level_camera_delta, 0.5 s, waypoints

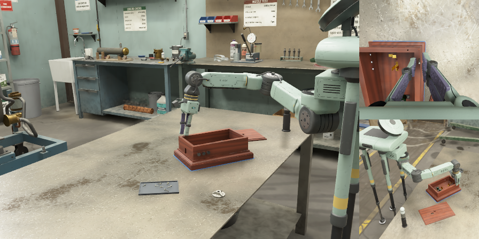R 12 481 1518, -18 98 -8, -38 0 92, 14. Base. Camera 1359, -1 27 96, 100 3 0

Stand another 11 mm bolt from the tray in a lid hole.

R505500502475500560500
